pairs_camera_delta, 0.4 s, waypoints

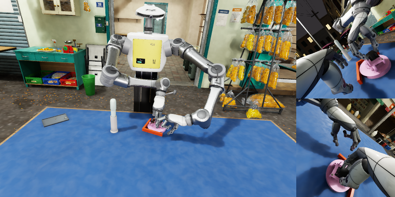R 71 133 1053, -5 89 45, -28 42 -86, 29, tips 15 27 134, 25 72 136, 7 73 136, -11 46 62. L 90 177 945, -53 71 46, 82 56 7, 60, tips 12 -13 134, 26 -89 136, 7 -88 136, -11 -43 71. Base. Camera 628, 5 -90 -43

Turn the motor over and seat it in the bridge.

R: position x=+0 y=+0 z=+0 grip=-15 thumb thumb_x=-1 thumb_y=+8 thumb_z=-2 index index_x=+0 index_y=-3 index_z=-1 middle middle_x=+0 middle_y=-3 middle_z=-1 ring ring_x=+0 ring_y=+0 ring_z=+0 | L: position x=+0 y=+0 z=+0 grip=+1 thumb thumb_x=+0 thumb_y=+0 thumb_z=+0 index index_x=+0 index_y=+0 index_z=+0 middle middle_x=+0 middle_y=+0 middle_z=+0 ring ring_x=+0 ring_y=+0 ring_z=+0
